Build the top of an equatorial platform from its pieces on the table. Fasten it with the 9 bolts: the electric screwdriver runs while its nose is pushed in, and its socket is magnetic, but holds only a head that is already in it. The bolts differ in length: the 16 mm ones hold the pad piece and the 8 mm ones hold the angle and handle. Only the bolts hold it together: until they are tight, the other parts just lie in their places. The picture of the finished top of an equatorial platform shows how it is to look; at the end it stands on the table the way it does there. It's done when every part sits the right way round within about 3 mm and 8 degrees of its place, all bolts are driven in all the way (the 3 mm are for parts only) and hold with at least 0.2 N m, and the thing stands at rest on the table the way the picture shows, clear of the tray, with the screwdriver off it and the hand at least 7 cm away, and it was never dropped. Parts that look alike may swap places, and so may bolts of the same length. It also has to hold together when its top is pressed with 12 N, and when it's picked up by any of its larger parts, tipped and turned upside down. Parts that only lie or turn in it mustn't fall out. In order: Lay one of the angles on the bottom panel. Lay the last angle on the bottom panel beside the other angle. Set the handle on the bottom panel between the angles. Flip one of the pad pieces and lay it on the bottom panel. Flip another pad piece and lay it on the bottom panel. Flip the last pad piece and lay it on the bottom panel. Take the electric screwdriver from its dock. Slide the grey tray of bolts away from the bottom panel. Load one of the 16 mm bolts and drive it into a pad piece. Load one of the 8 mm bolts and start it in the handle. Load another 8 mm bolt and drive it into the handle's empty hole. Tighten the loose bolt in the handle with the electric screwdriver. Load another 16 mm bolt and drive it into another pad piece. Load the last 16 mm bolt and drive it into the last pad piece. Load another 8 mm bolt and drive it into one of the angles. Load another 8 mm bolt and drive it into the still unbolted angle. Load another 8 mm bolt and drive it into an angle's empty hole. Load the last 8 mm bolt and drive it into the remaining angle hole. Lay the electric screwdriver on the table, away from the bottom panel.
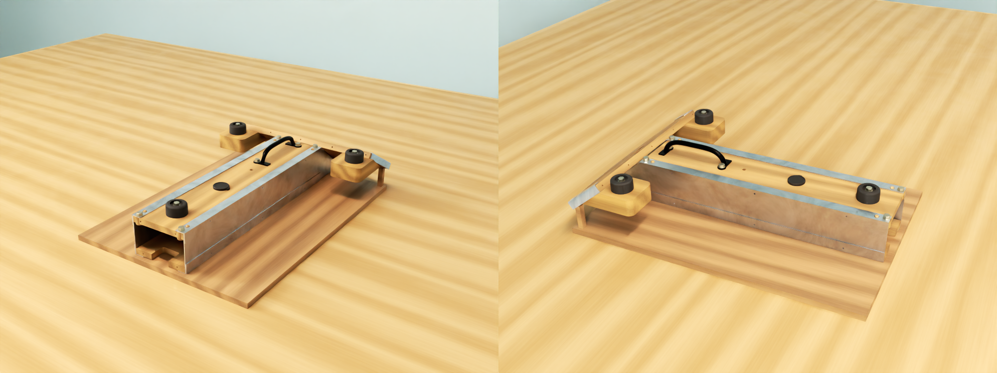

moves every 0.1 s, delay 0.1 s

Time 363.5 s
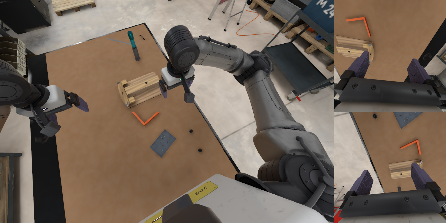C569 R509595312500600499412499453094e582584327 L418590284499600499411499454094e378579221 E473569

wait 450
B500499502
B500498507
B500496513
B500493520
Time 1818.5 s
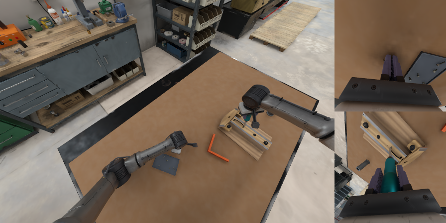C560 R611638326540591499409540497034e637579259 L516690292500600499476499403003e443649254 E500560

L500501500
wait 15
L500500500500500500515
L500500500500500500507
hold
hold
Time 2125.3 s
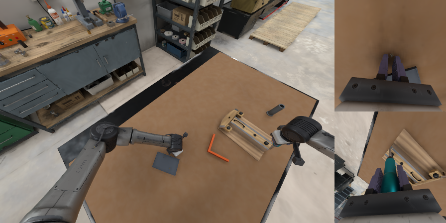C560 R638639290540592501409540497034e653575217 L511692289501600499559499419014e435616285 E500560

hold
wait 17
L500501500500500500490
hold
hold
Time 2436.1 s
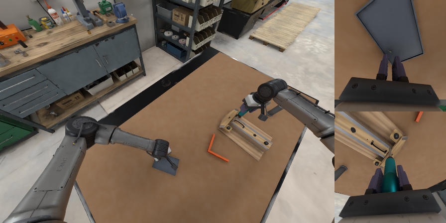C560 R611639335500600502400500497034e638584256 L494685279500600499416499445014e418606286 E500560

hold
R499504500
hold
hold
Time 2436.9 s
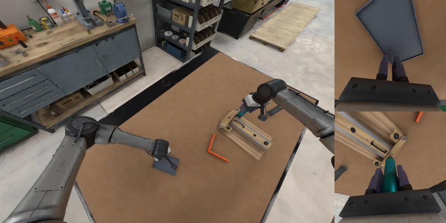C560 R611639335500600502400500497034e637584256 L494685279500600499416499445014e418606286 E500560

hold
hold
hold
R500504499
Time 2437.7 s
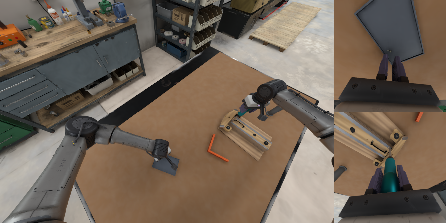C560 R611639335500600502400500497034e637585256 L494685279500600499416499445014e418606286 E500560

hold
R500504499
hold
hold
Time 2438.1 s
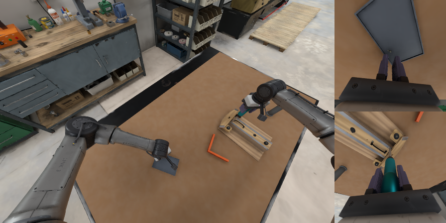C560 R611640335500600502400500497034e637585256 L494685279500600499416499445014e418606286 E500560

hold
hold
hold
hold
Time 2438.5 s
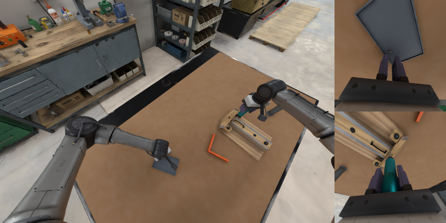C560 R611640335500600502400500497034e638585256 L494685279500600499416499445014e418606286 E500560

hold
hold
hold
hold
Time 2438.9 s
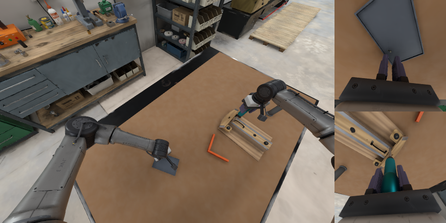C560 R611640335500600502400500497034e638585256 L494685279500600499416499445014e418606286 E500560

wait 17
R500501500
R501499500501500501500
R504499499502500504500
R508499497503500507500
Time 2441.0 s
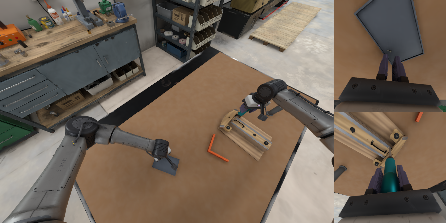C560 R611639335499600502400500497034e638584256 L494685279500600499416499445014e418606286 E500560

R513500496503500510500
R515501495503501512500
R515502495504501512500
R514503495504500511500
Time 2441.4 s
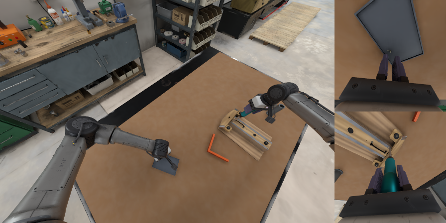C560 R617639333485599506401485497034e641585250 L494685279500600499416499445014e418606286 E500560

R515504495503500511500
R515504496503500511500e505499490
R515505496503500512500
R513504496503500510500
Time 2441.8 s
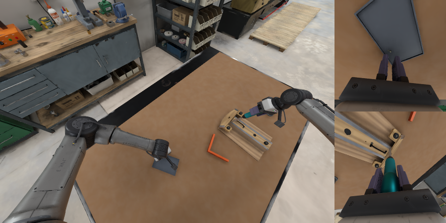C560 R624641331468594512405468496034e644585244 L494685279500600499416499445014e418606286 E500560

R509502497503500507500
R505498500501500504500
R501493502500500501500
R497490502499500498500
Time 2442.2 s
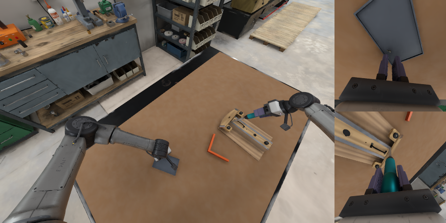C560 R629642330457589515410458495034e645586242 L494684279499600499416499445014e418606286 E500560

R496490501499500497500
R497493501499500498500
R498496501500500499500
hold
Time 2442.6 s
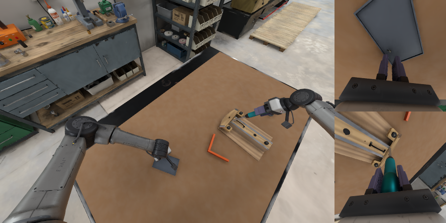C560 R627638330460591513408460495034e645584243 L494684279499600499416499445014e418606286 E500560

R501499500
hold
hold
hold
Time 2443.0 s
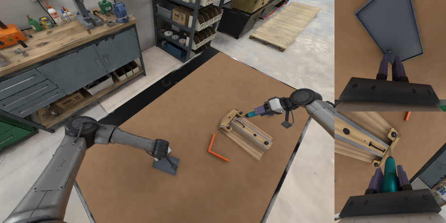C560 R627638331461591514408461495034e645584243 L494684279499600499416499445014e418606286 E500560

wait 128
L501501500500500500497
L502502499500499500507
L504505497
L505509495500498500500
L505510494500497500500
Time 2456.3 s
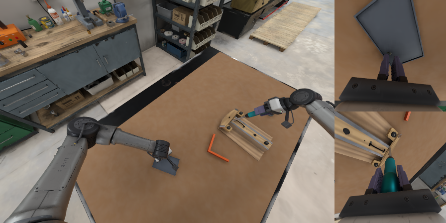C560 R627638331461591514408461495034e645584243 L495686278499600499417499444011e419607286 E500560

L504509496
L502507498
L500505500
hold
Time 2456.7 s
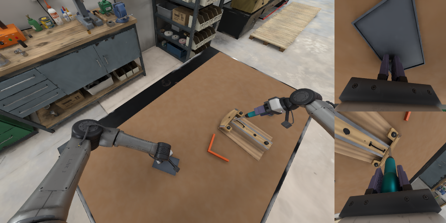C560 R627638331461591514408461495034e645584243 L496690276499600499418499442011e421610285 E500560

L500501500
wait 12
L500499500
L500498500
hold
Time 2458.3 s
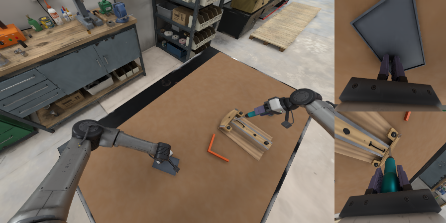C560 R627638331461591514408461495034e645584243 L496690276499600499418499442011e421611285 E500560

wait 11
L500500500500500500497
hold
hold
L501500500500500500507
L501500500500500500497
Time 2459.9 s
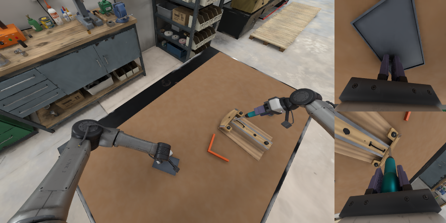C560 R627638331461591514408461495034e645584243 L496690276499600499418499442007e421611285 E500560

hold
L500500501
hold
hold
